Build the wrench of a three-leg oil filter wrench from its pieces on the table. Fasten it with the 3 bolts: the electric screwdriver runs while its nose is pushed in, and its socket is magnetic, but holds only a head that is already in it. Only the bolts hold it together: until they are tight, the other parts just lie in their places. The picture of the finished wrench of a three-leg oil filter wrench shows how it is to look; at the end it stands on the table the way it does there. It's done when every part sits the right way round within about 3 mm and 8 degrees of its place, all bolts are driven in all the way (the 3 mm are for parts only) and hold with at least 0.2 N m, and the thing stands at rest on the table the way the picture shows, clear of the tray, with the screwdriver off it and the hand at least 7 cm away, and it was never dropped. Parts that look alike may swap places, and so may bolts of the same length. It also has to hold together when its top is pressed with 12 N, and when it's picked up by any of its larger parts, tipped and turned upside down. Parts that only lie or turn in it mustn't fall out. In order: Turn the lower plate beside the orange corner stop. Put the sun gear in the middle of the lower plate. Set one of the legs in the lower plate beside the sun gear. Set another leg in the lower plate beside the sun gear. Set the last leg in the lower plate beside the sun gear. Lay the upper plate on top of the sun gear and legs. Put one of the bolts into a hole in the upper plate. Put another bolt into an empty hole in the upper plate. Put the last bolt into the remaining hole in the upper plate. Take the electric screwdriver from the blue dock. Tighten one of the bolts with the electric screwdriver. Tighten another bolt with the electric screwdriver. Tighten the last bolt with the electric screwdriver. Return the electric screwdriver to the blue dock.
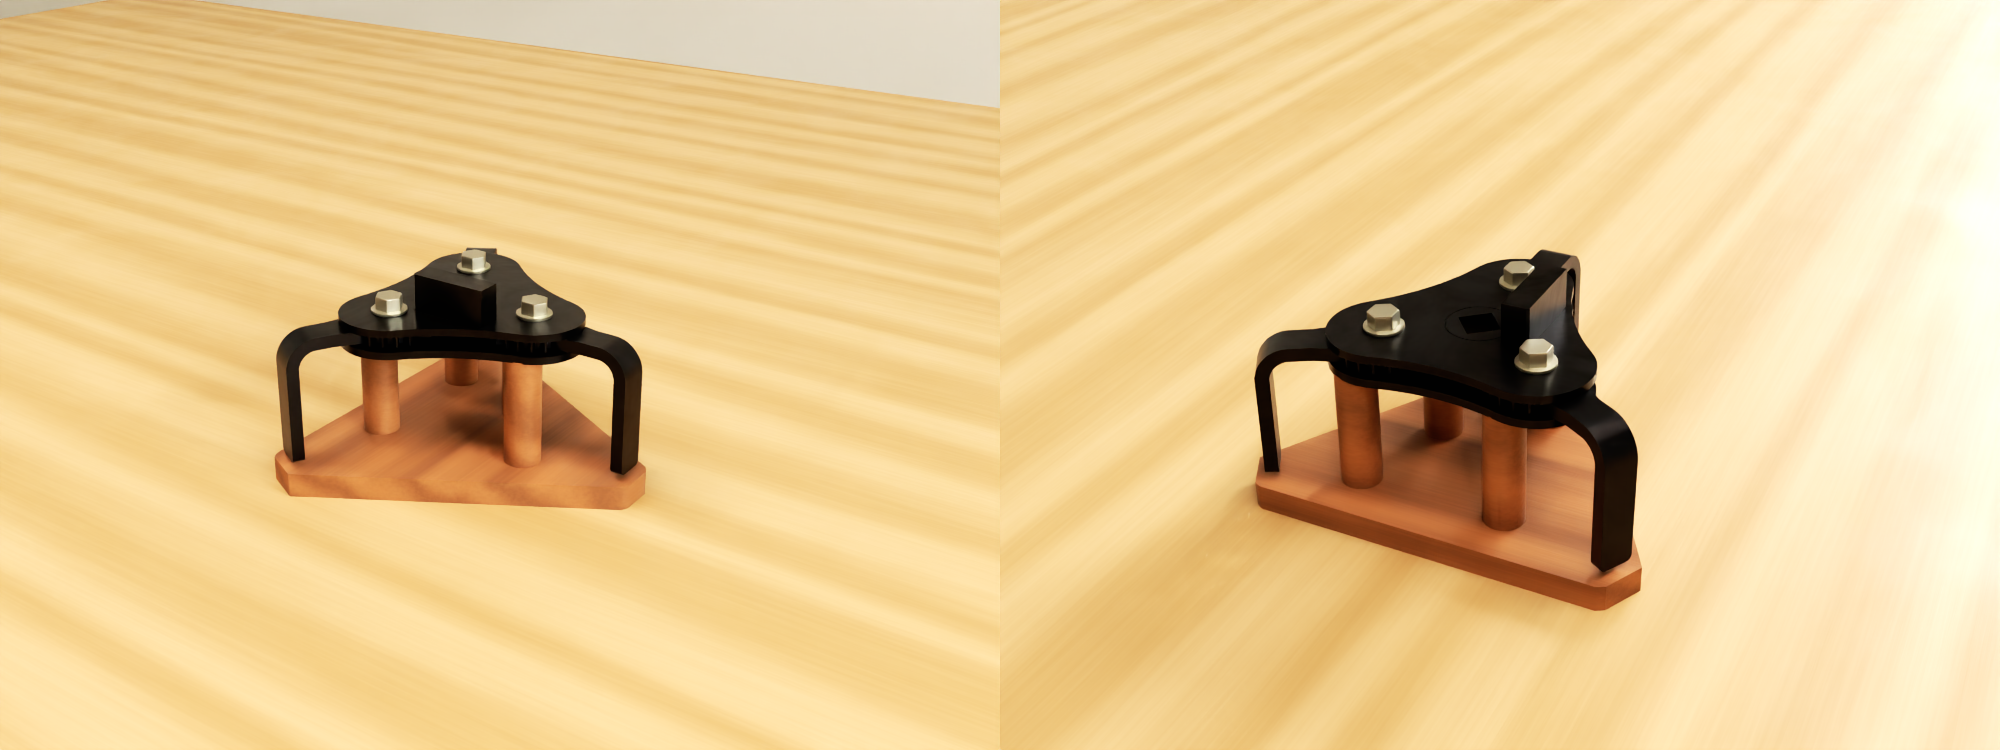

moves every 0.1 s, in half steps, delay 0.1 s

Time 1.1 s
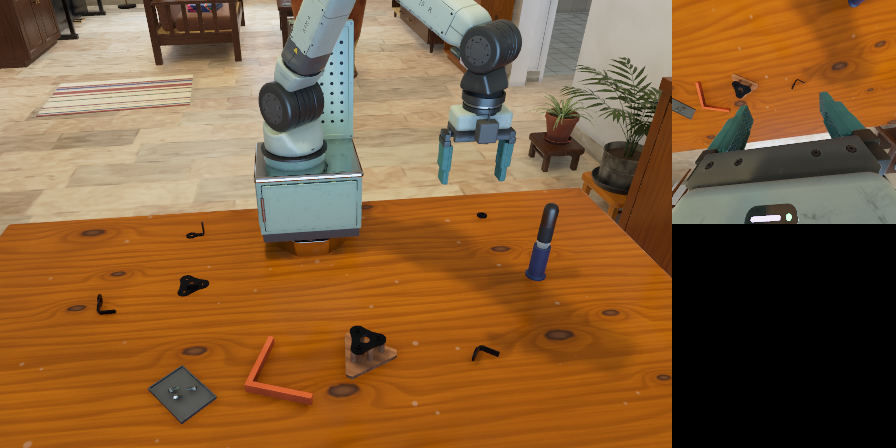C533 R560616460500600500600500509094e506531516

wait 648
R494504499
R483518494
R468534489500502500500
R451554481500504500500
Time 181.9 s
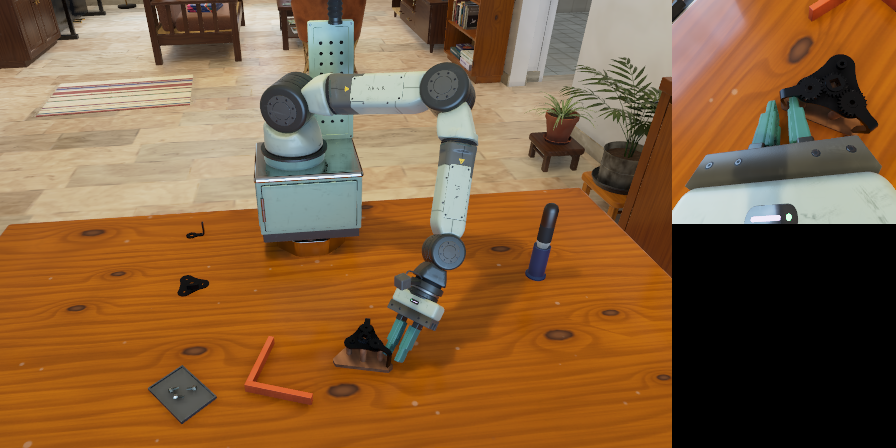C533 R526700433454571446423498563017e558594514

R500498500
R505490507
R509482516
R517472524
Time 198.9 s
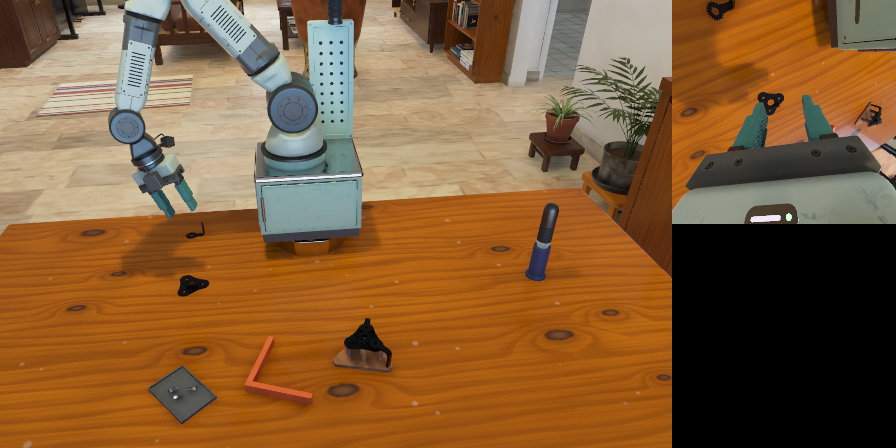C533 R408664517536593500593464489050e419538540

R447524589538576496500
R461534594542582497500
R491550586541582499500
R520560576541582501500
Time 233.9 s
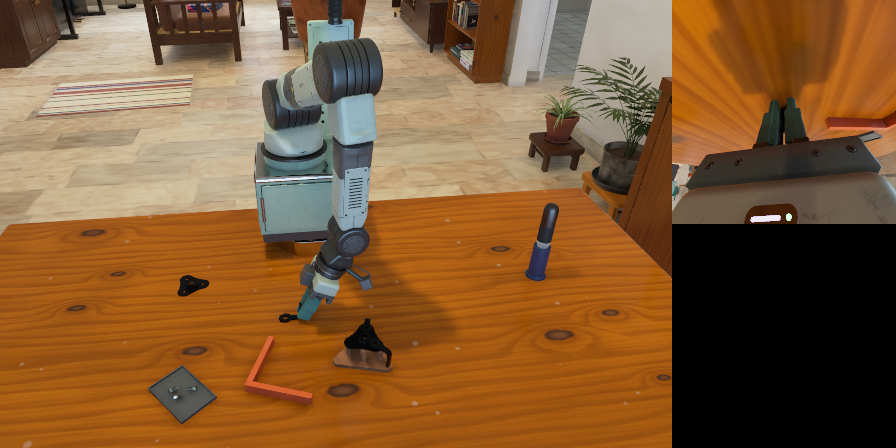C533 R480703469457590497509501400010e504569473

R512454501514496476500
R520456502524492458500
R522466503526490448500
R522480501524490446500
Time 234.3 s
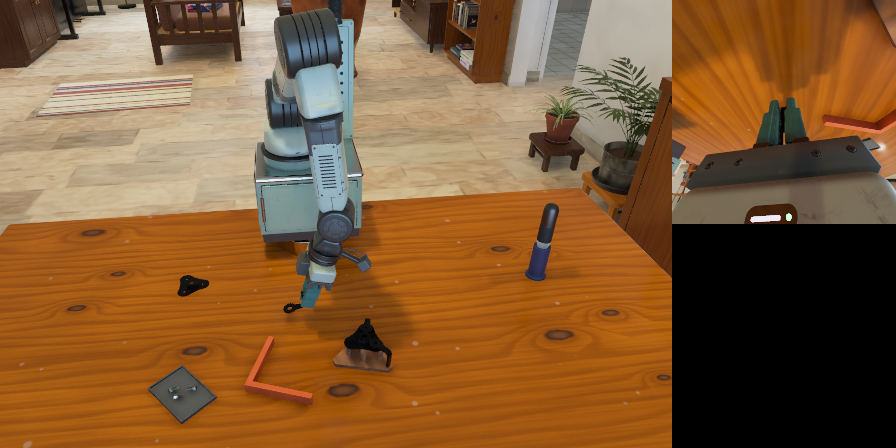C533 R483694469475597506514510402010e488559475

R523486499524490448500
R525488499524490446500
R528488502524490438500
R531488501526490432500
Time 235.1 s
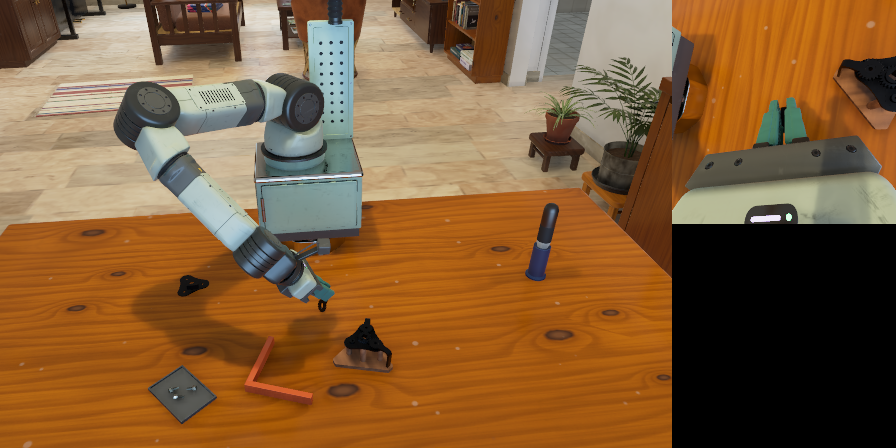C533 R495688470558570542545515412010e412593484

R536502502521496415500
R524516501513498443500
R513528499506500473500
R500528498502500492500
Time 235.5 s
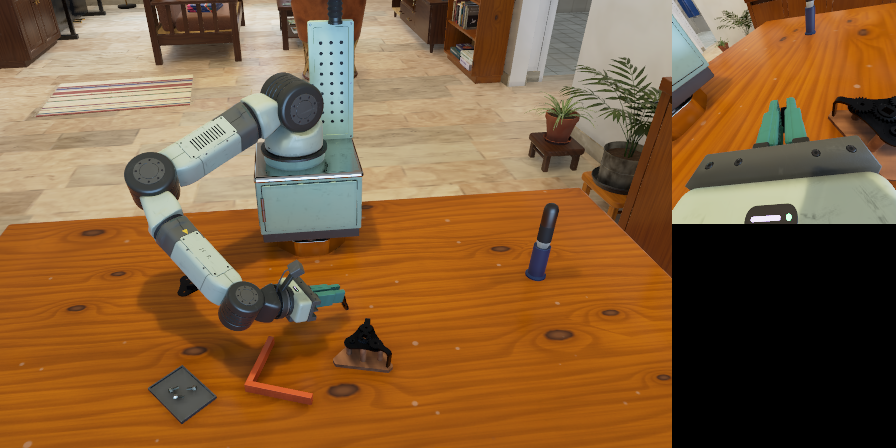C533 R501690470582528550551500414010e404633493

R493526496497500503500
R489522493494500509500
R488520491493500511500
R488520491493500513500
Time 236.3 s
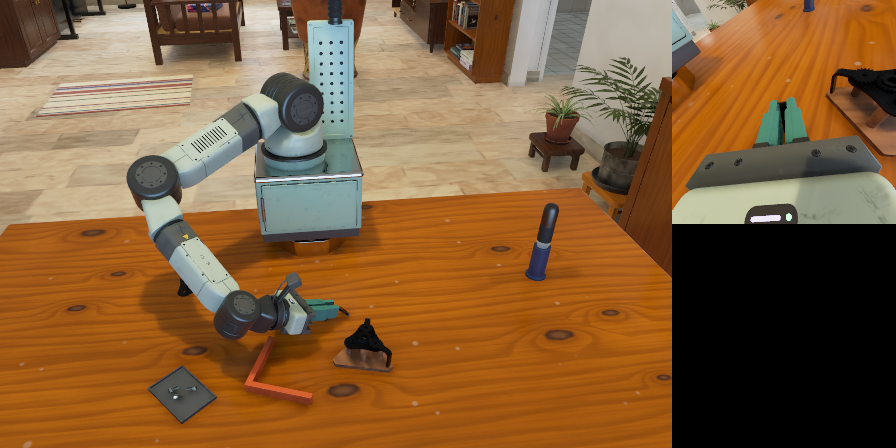C533 R497699467579539547552500414010e405634493

hold
hold
R498500500494500507500
R496502499484500527500
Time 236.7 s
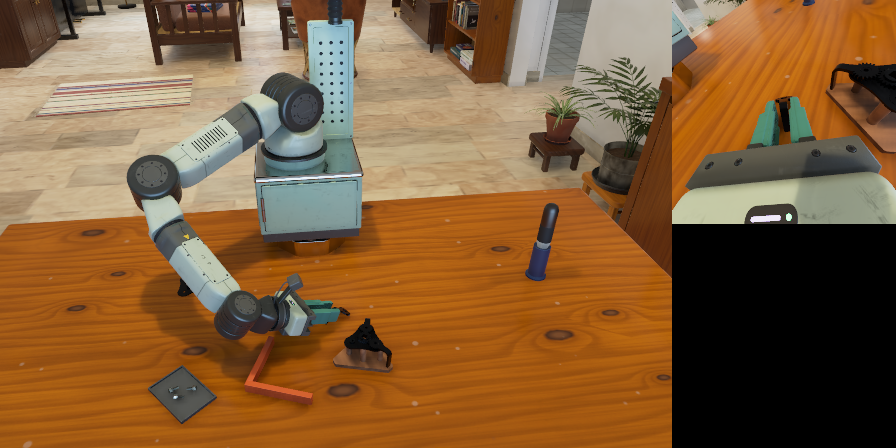C533 R497700467578541547551500414020e406633492

R495504497473500549500
R493506496460500569500
R493504496454500576500e568320433
R493500496458500570500e601336435
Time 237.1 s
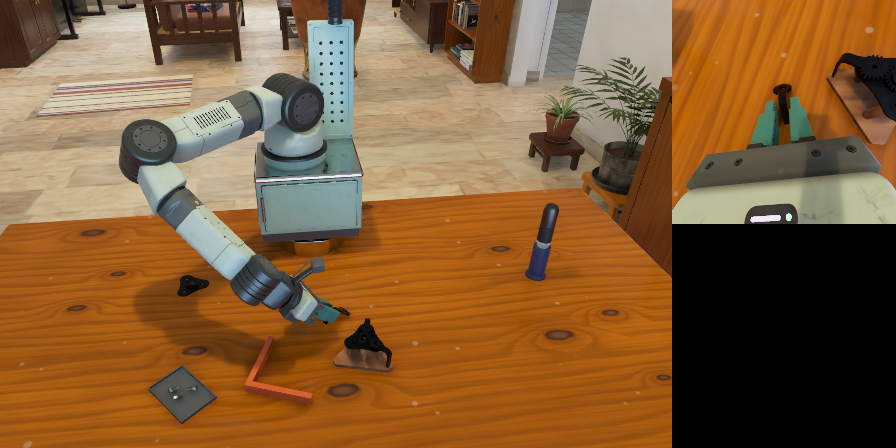C533 R496701466560571537552501414020e408612485

R495500495461500563500
R495502495464500560500e691354436
R495500497467500554500
R497500497470502551500e678436472
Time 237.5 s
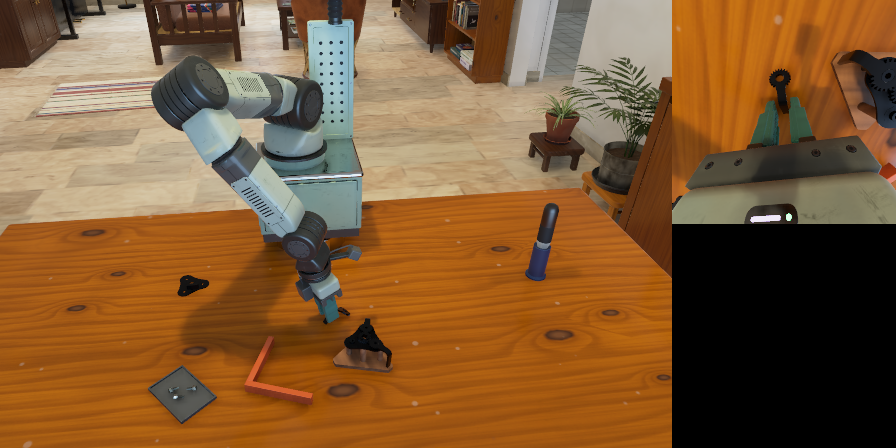C533 R495701466513599509552501415020e438578471

R495504497467502556500
R493506494458500570500
R494504492455500574500
R495500493459500565500
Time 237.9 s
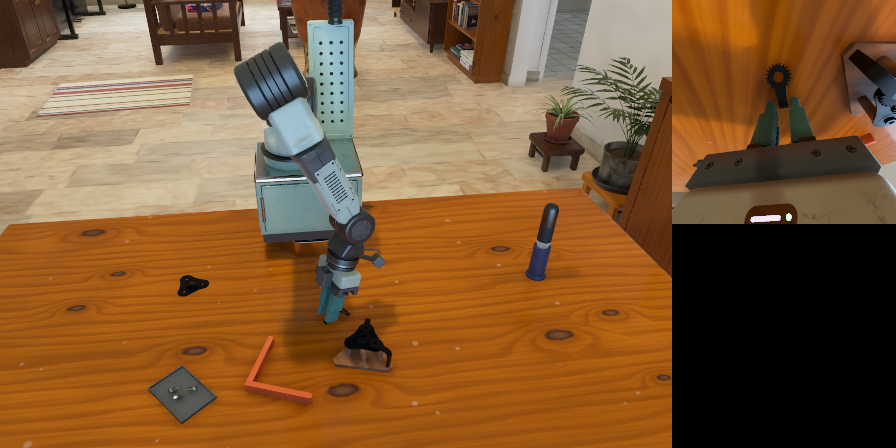C533 R493702465470594483552501415020e473571466

R495500497471502547480
R498502502486502526500
R498502502
R498500502500500502500
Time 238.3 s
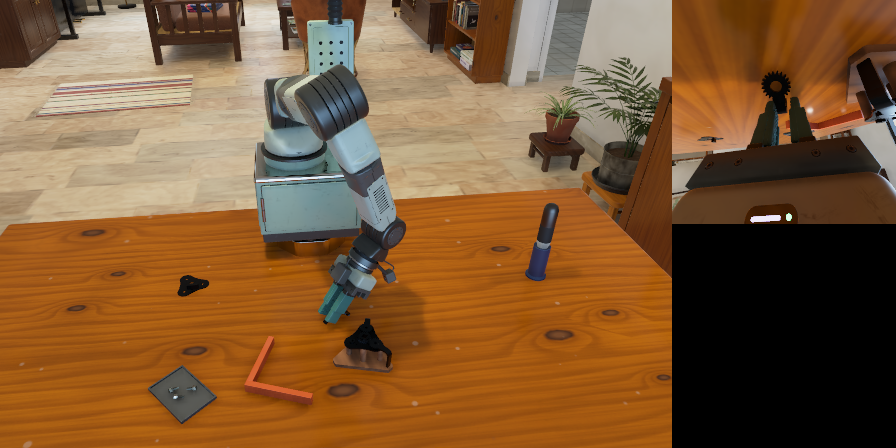C533 R493702464446578468551500414014e498581465

hold
hold
R498504500
hold
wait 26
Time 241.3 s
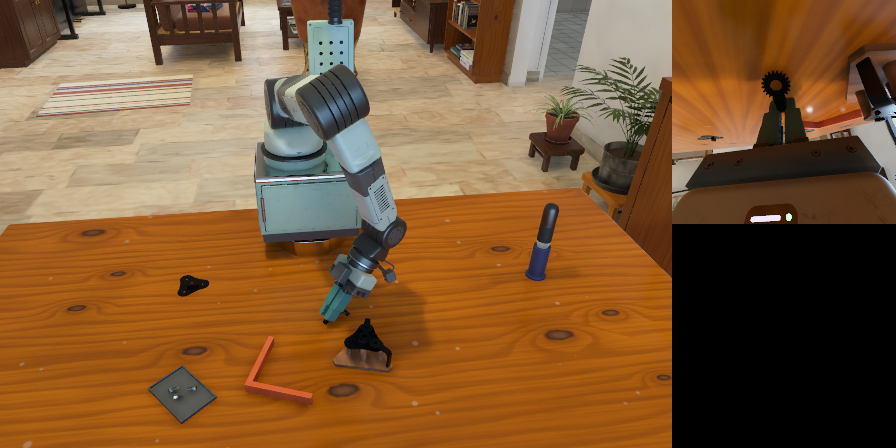C533 R493702464446578468552500414010e498581465

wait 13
R498494502e490498498
R498478502
R500460492503502495500
R505448479505504487500
R506450456512508474500
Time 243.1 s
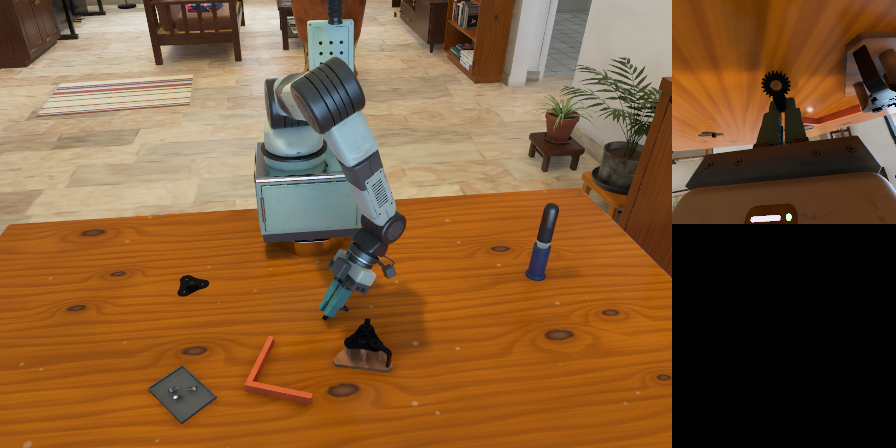C533 R493697464447579468551500414010e495576466

R509458434519510459500
R509468422524514448500e366450521
R511472416525516444500
R511484416527516445500e357520505
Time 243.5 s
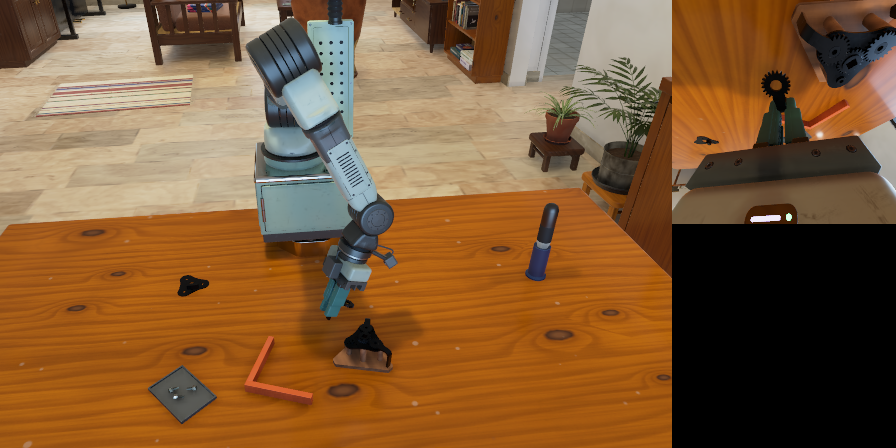C533 R494688452468593482545499411010e475562471

R510498420526516446500
R506520438522514458500
R506544466512506476500
R505556489504502491500
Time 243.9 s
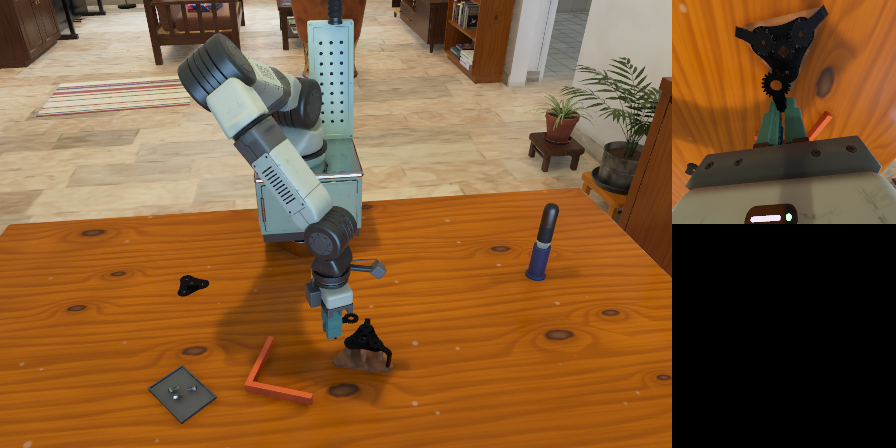C533 R496688436502600502534501406010e449571470

R502552498
R502534500
hold
hold
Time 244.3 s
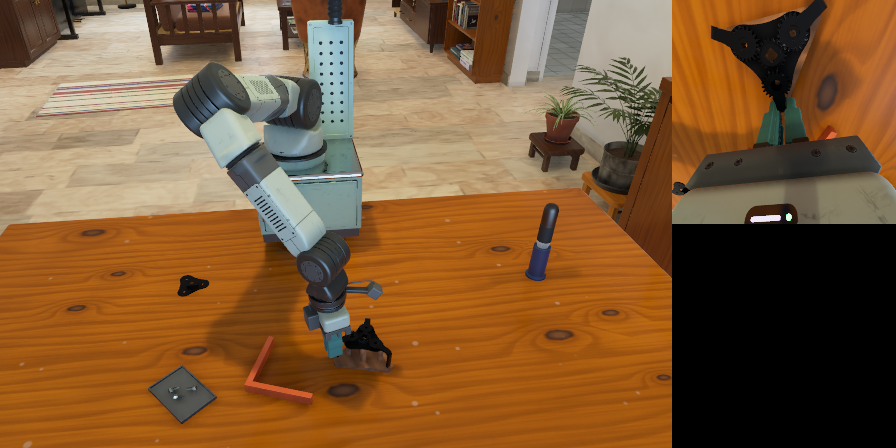C533 R497697435506600504533502406010e448580466

hold
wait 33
R500502500500500498500
R500506500501498494500
R500510498502496490500
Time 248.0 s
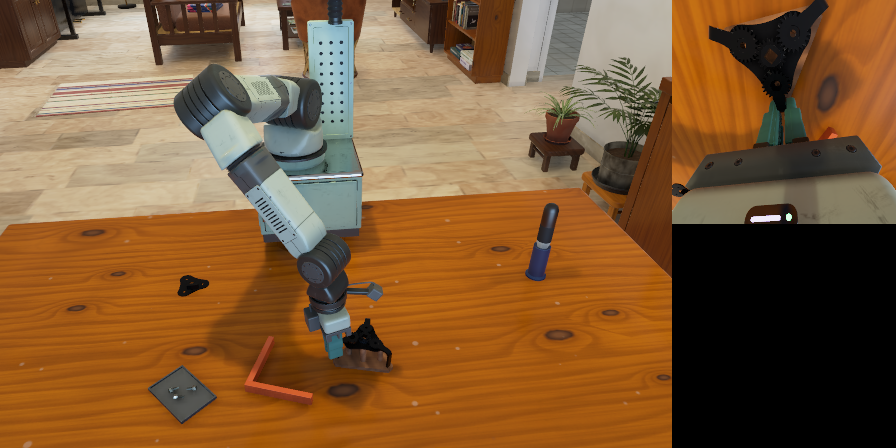C533 R497698435506600504533502406010e447581466

R500508498
R500506498
hold
R500502500500498502500
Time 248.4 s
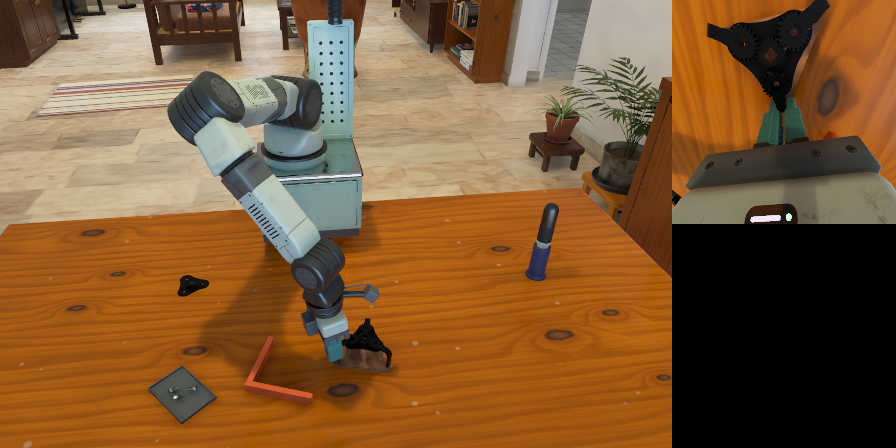C533 R497700435510599505535501406010e445584466

R500502498497494505500
R498500498496494509500
R496500501498506510500
R495500505498514510500
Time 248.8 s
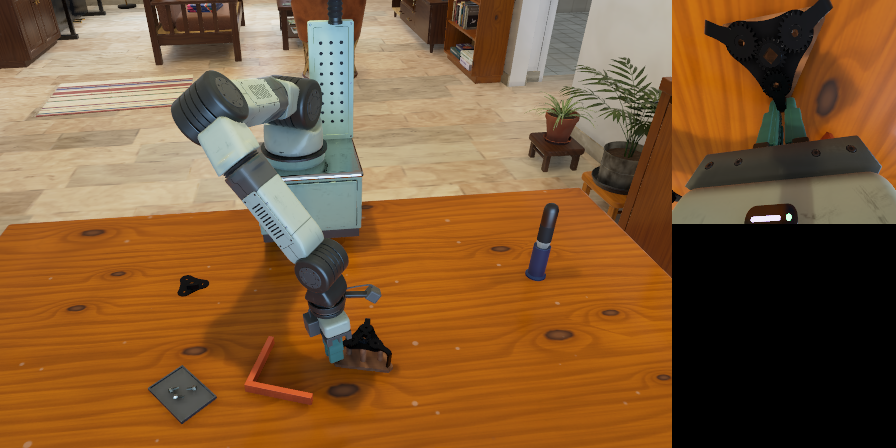C533 R497700434508600504537501407010e447583466

R498500502496506507500
R500500498497496505500
R500500498499494504500
hold
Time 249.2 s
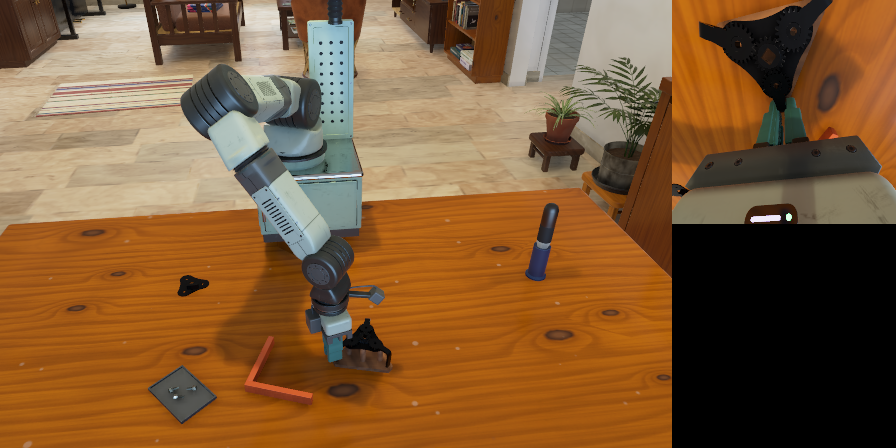C533 R496700435502600501534501406010e451580465

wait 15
R500500500500500500514
R500500500500500500512
hold
hold
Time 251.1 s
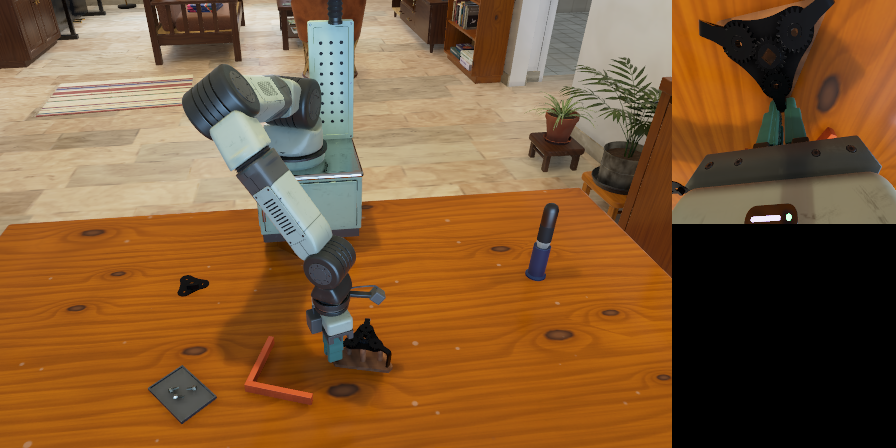C533 R496700434501600501535501406013e451580465

hold
R502492500
R502482500
R500466498
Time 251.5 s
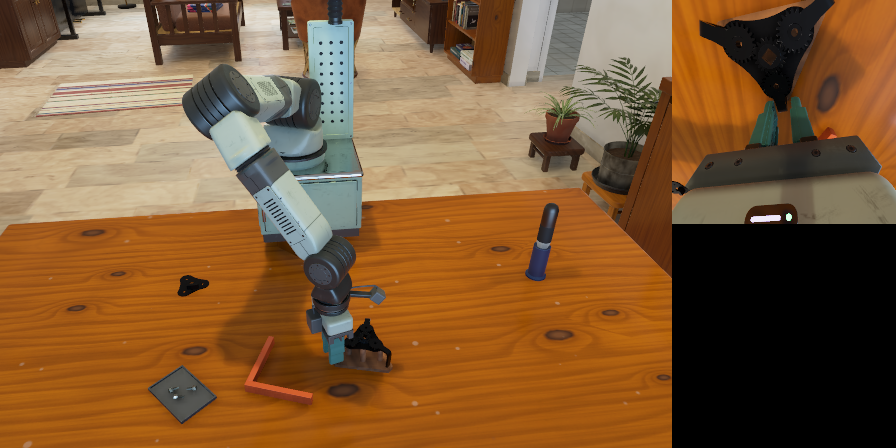C533 R497699435501600501535501406022e452580465

R498452498
R498450498
R498462498
R498478500
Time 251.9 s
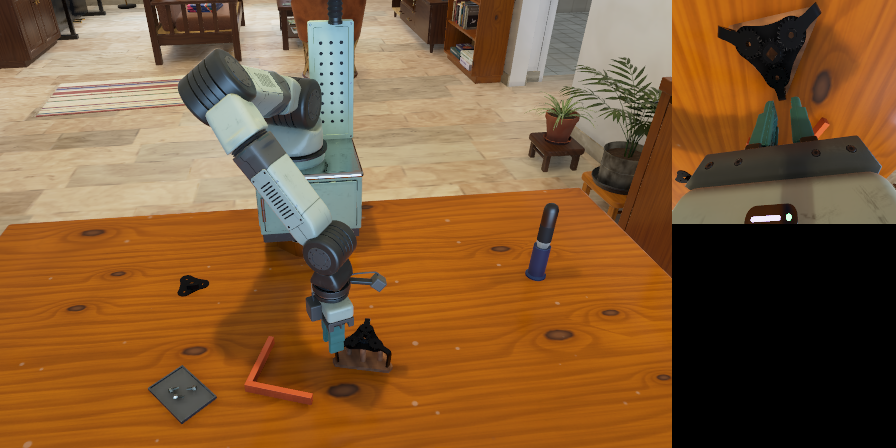C533 R497690434501600501535501406022e450574468

R500490500
R500498500
hold
hold
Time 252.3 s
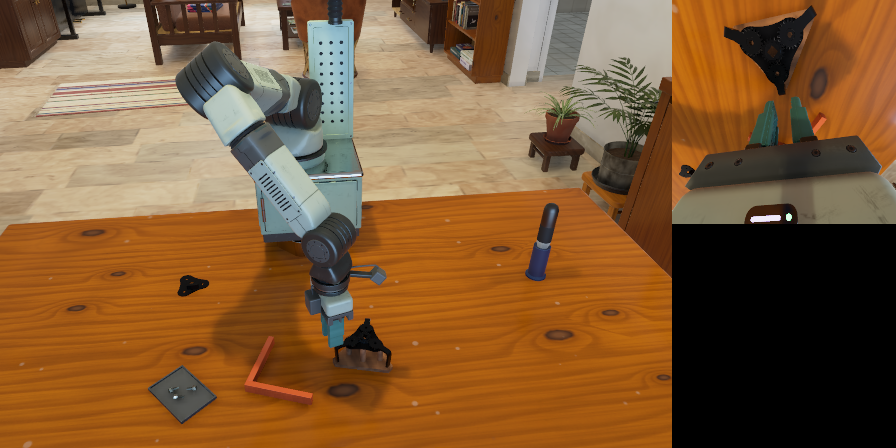C533 R496688434501600501535501406022e449572469

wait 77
R498500502500500500518
R485496511
R468492522500502500500
R447488537
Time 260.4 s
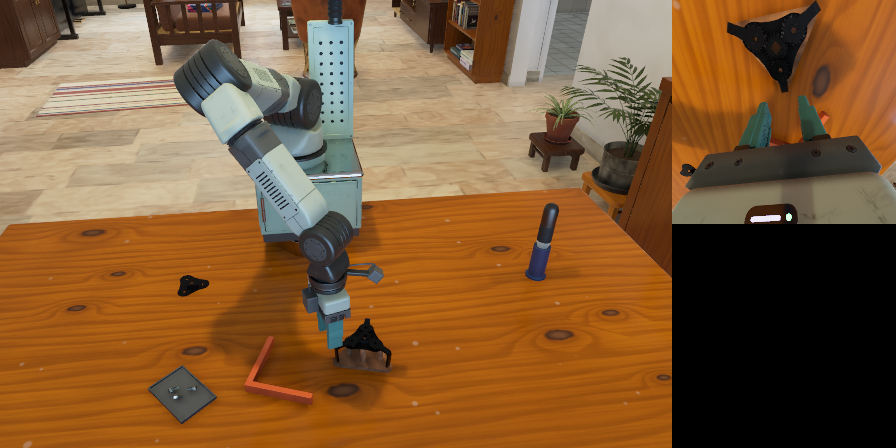C533 R494687435501600501535501406040e448572470

R425486551500502500500
R417484557500502500500
R417486557500504500500
R413490558500504502500
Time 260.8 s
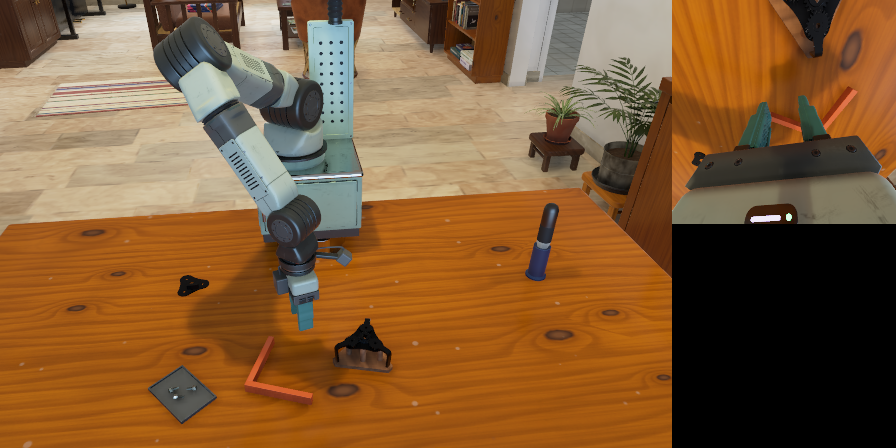C533 R479684446501600501533500406040e440564478

R411494558500504502500
R406496555500504500500
R407500551500506500500
R403506550502508500500
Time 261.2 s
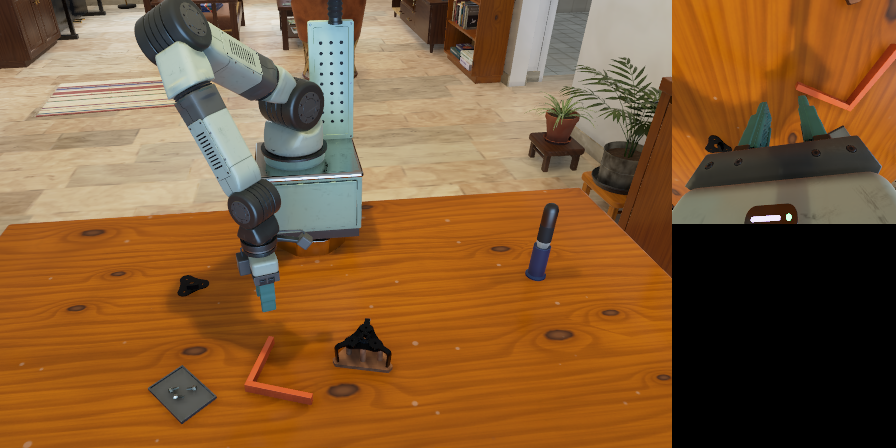C533 R463683456501600500531500405040e430557489

R405510550500508500500
R409512549500508500500
R411512552500508500500
R414512556500508502500
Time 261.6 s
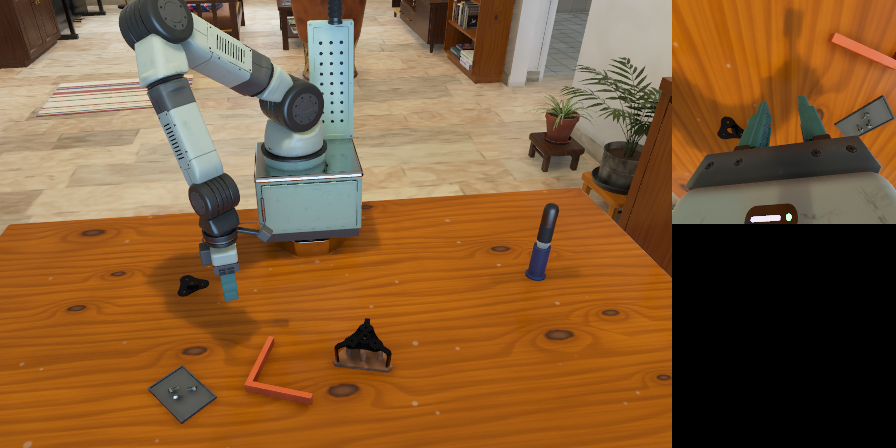C533 R440685468501600500524500403040e420555501

R416516565502510502500
R424522573502510500500
R429526580500510500500
R435526580500512500500
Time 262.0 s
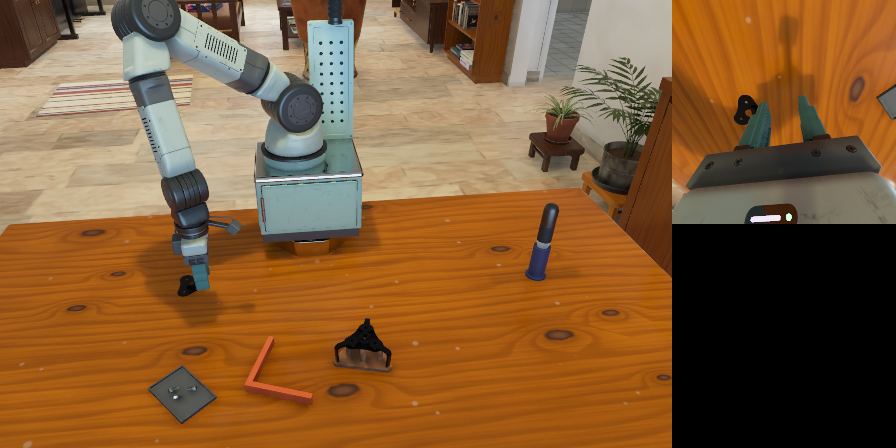C533 R423689482501600500518500402040e412555511

R443526569500512500500e468512540
R462534549
R485536523
R496526507
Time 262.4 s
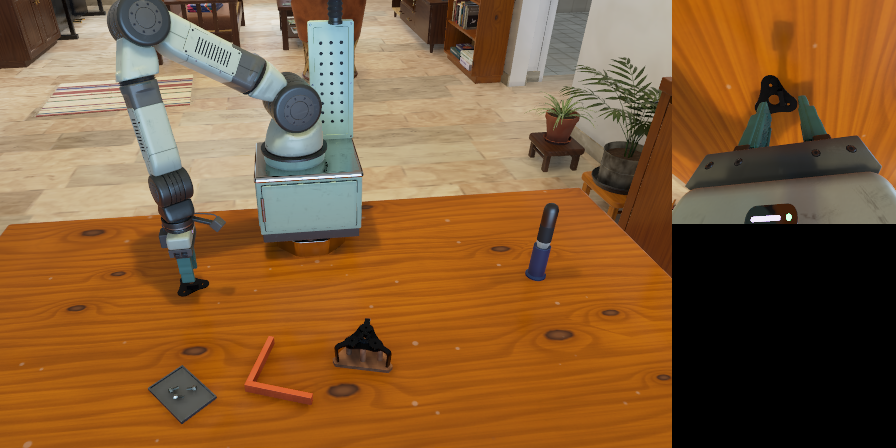C533 R413694494501600500511500401040e406558518

hold
hold
hold
hold
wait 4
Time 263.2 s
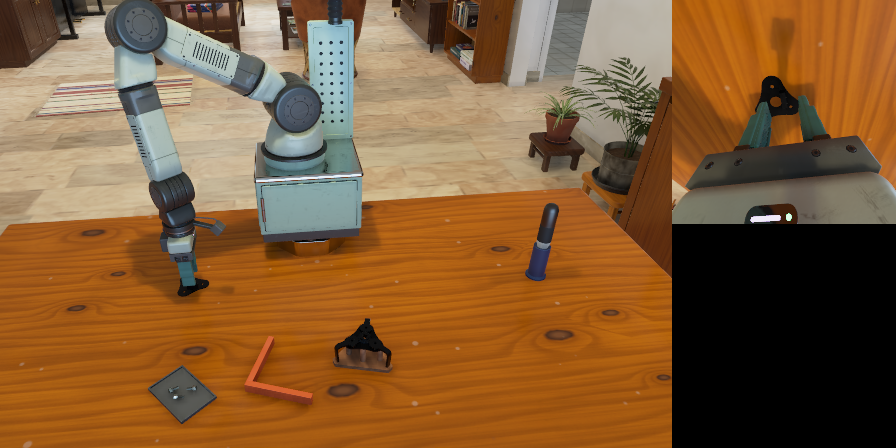C533 R413697495501600500512500401040e404561518

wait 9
R500504500500502500484
R500518500
R500528500
R500528500
R500522500
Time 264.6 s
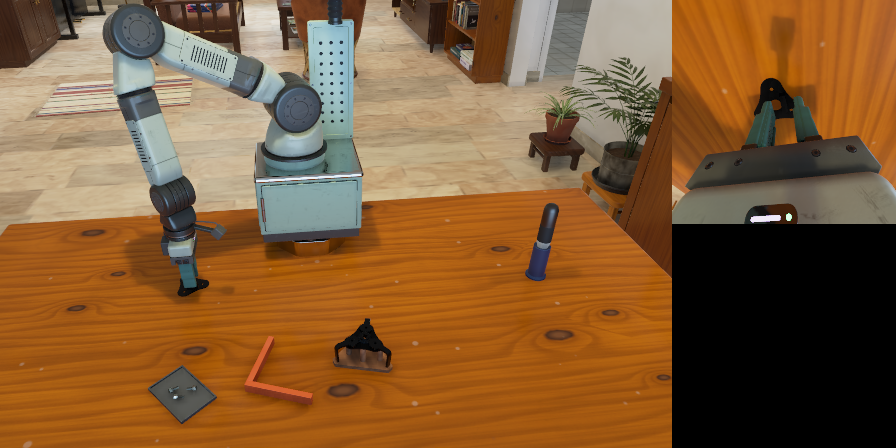C533 R413701495501600500511500401024e402564517

R502516500
R500510500
hold
hold
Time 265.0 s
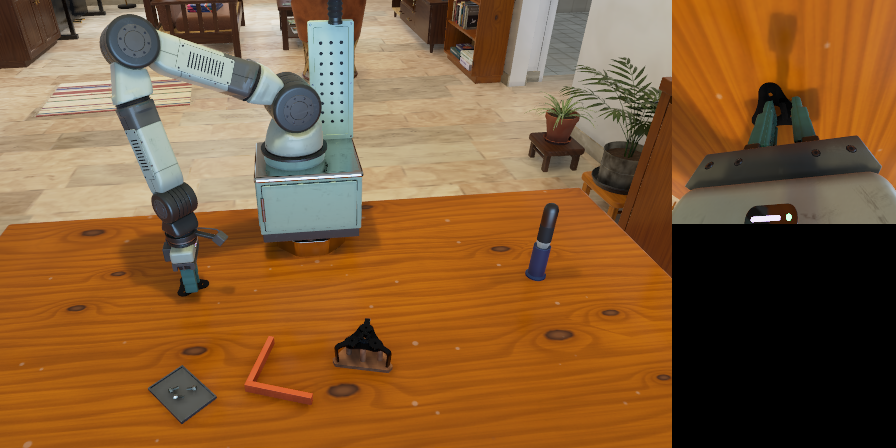C533 R413704495501600500511500401024e399568517

R500500500500500500476
hold
hold
hold
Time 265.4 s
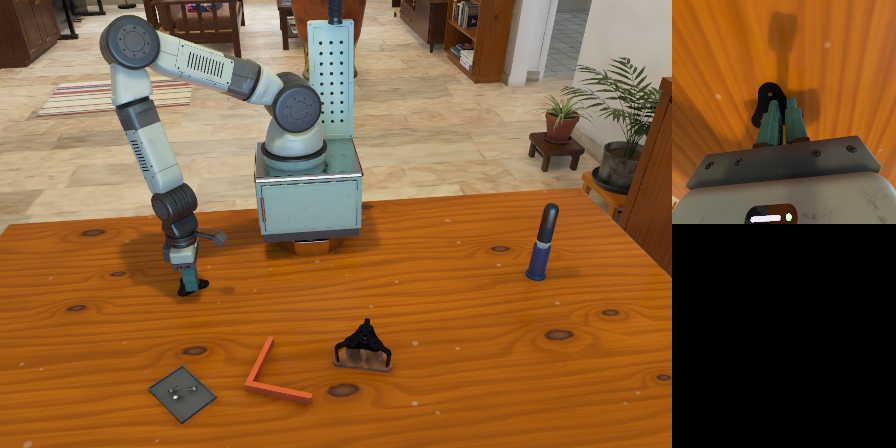C533 R413704495501600500511500401011e399568517

hold
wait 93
R500494500
R498476500e514474501
R501460494500506500500
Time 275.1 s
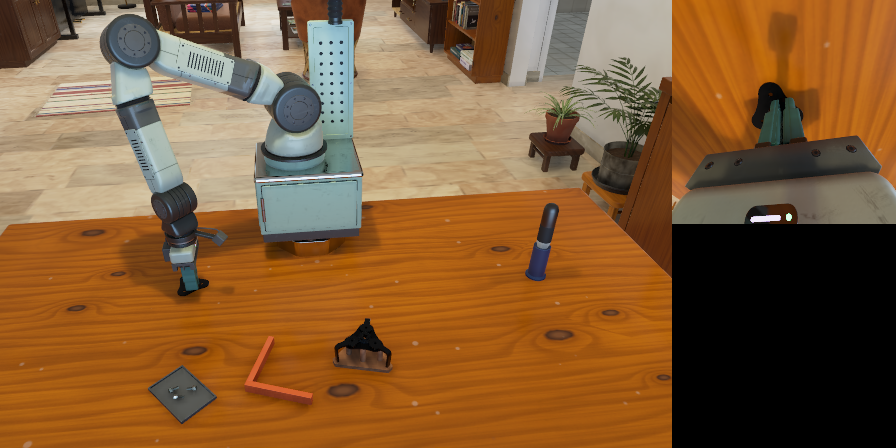C533 R413704495501600500511500401007e399568517

R515448479500520500500
R530446460500536500500
R544454440500554498500
R560460425500568498500
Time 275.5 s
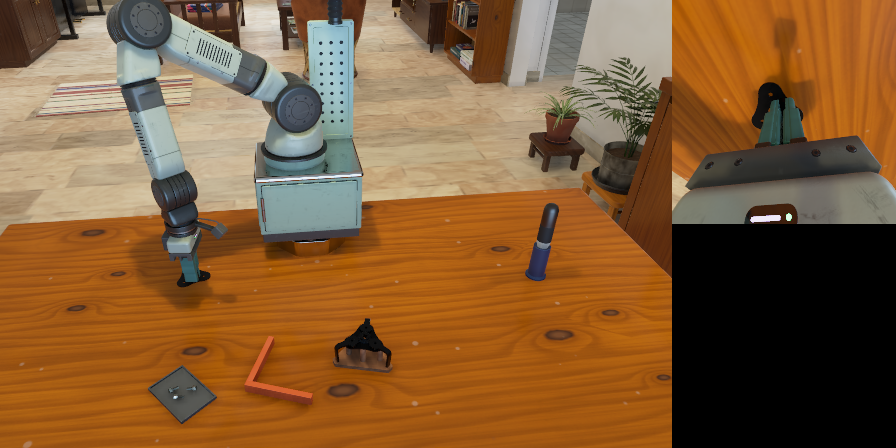C533 R417693489500600500492500400007e407558515

R568466425500572500500
R573470430500574500500
R580470436500574500500
R587470440500574500500
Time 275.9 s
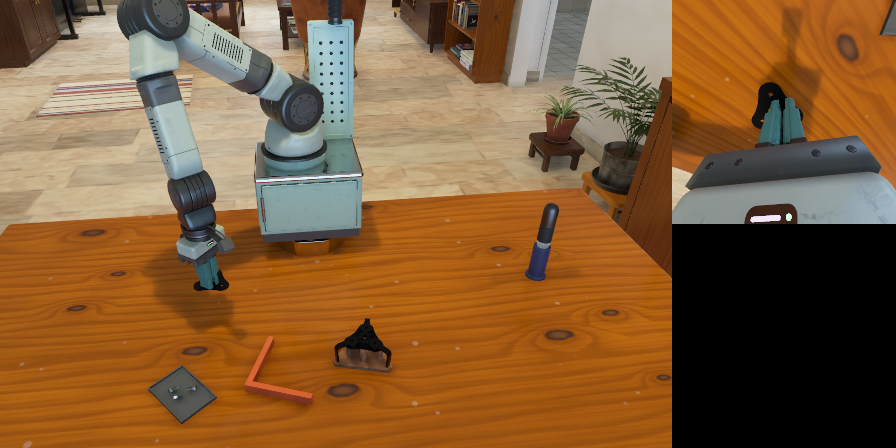C533 R432686474501600500442501419007e417553506

R591474449500572500500
R598478454500574498500
R599482461500574498500
R602484466500576500500
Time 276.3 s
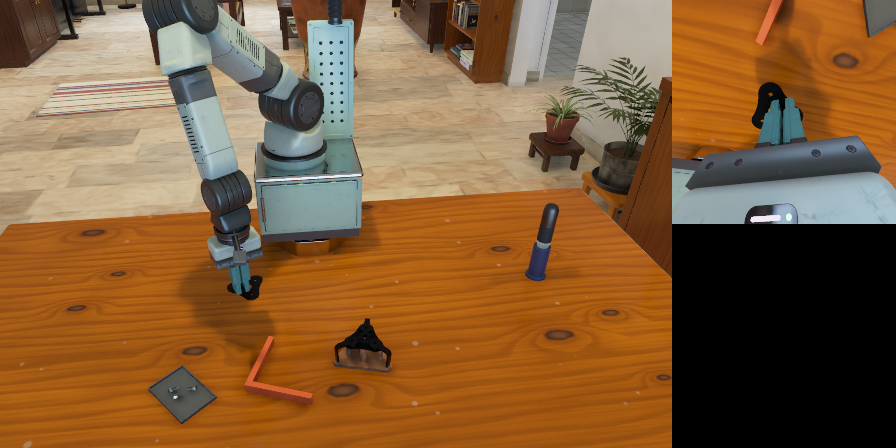C533 R451681464501600500409501460007e433549495

R605482472500580500500
R604484476500582500500
R602490476500582498500
R605496472500584498500
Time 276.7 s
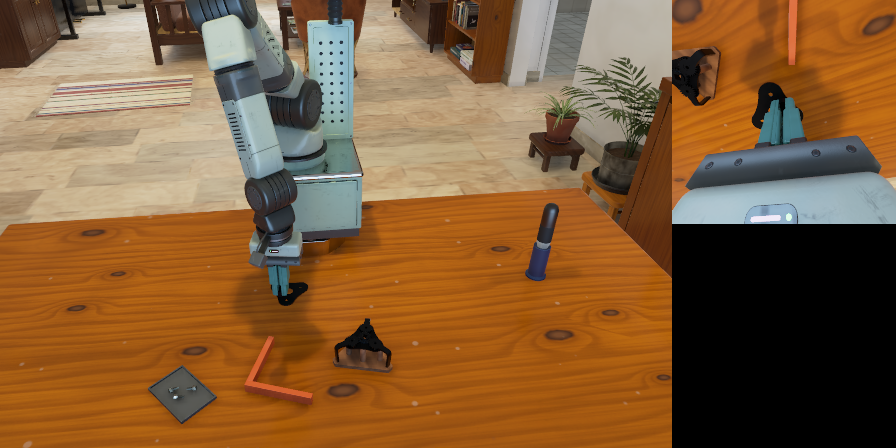C533 R473678458501600500401501516007e452545489

R600500467500584498500e577510476
R595500462500582500500e559518474
R594502454500584500500e547524472
R589506452500580498500e544532469
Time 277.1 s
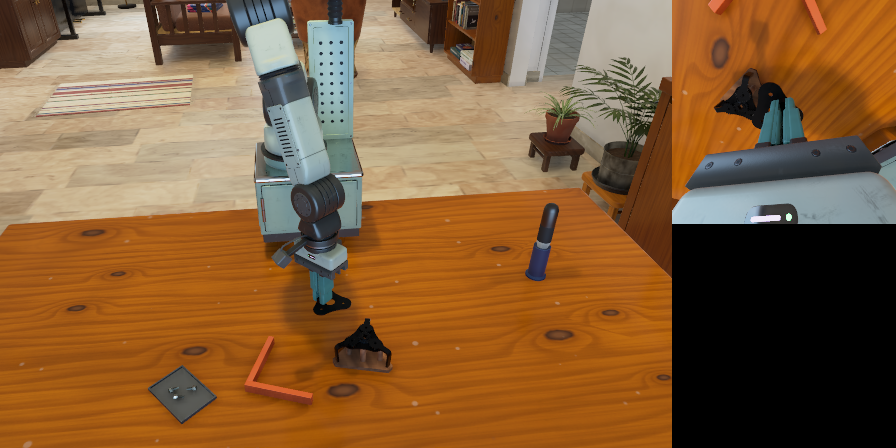C533 R494677450501600499429501570007e469547483

R577520460500566498500e536538467
R560532470500548498500e530542466
R528540484500524500500
R507538495
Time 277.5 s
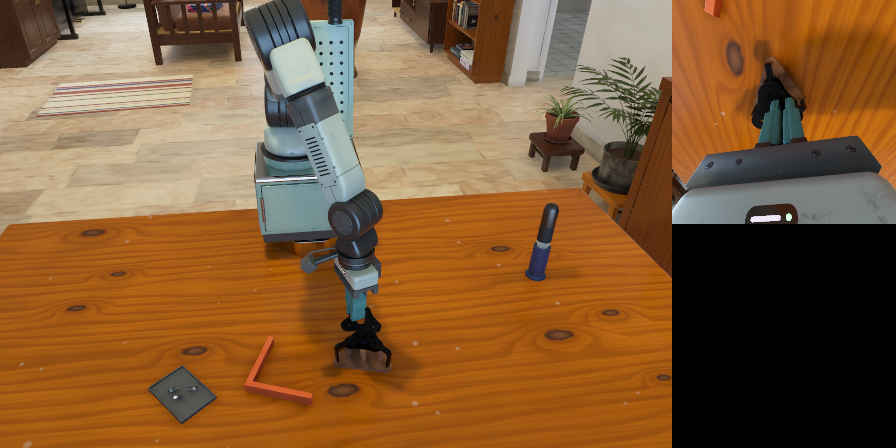C533 R508681443501600500462501593007e477554477

R498522502498502500500
hold
R500500500500500500500
hold
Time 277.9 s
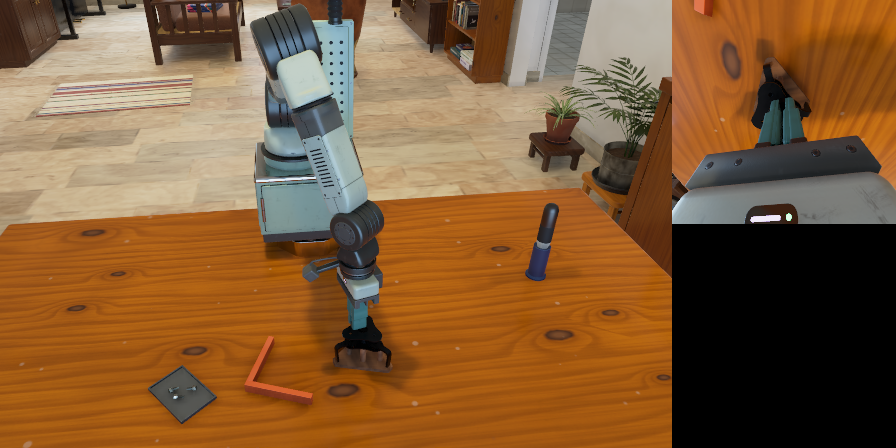C533 R509687443501600499466501594007e480558474

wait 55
R500500500
R500508500
R502516500
R504518501
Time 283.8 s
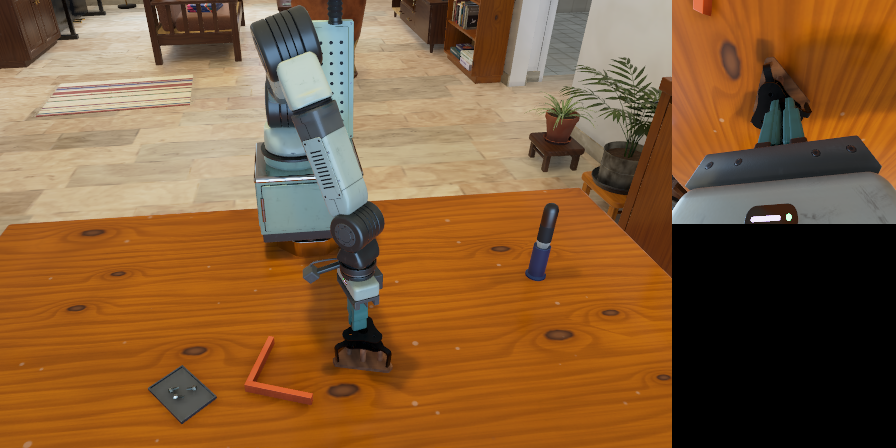C533 R509687443501600499466501594007e480558474

R504516501
R502512500
R500508500
R500506500
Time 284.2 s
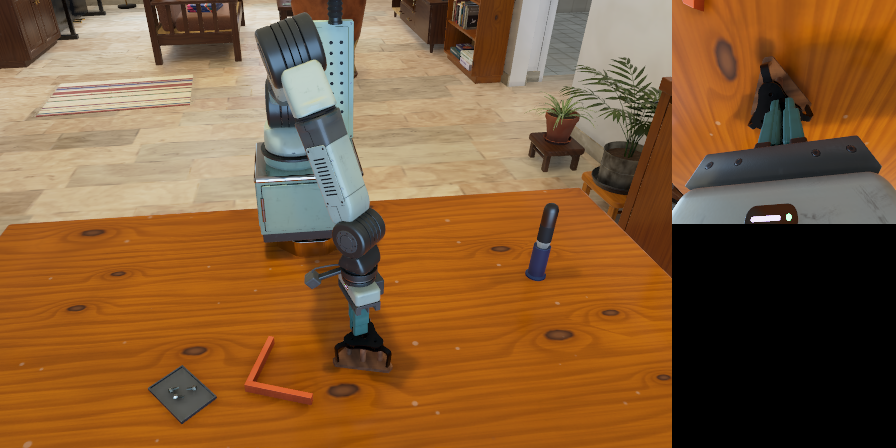C533 R509691443501600499466501594007e481561472

R500504500
R500504500
hold
hold
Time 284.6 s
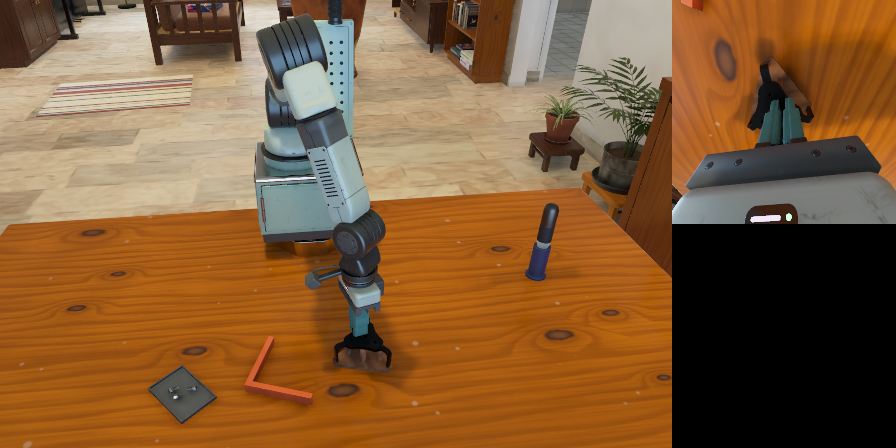C533 R509692443501600499466501594007e482561472

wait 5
R500504500500500500515
hold
hold
hold
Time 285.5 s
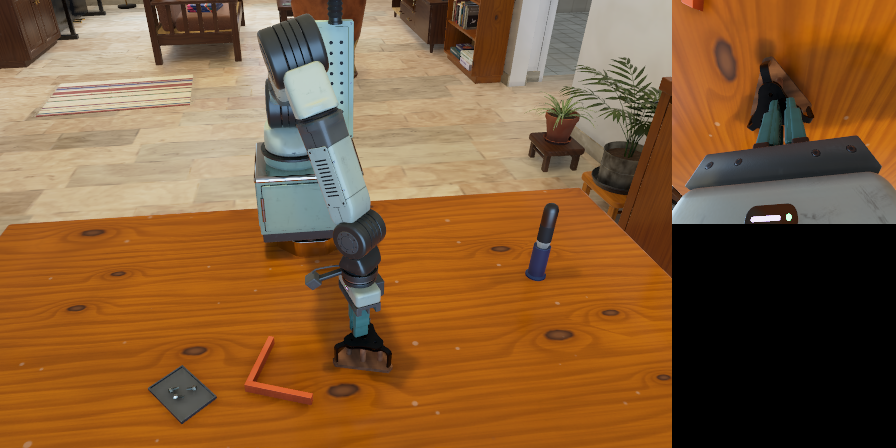C533 R509692443500600499466501594017e482561472

R500500500
R500488500
R500472498
R500464498
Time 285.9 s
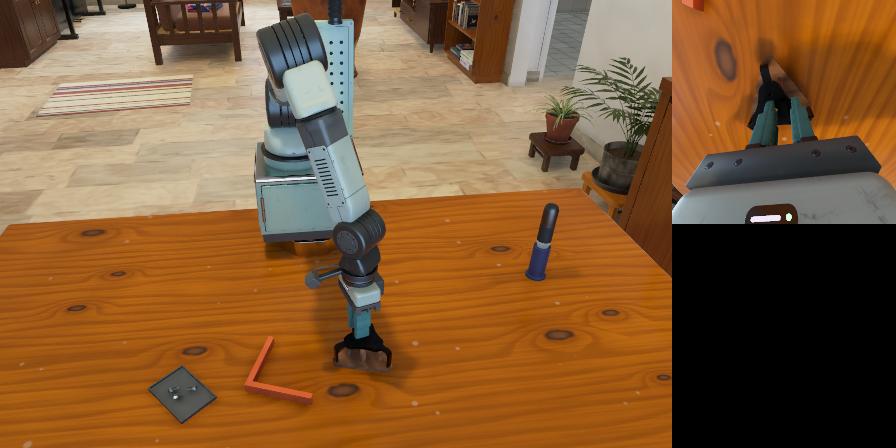C533 R509690443501600499466501594022e482561472

R500462500
R500470502
hold
hold
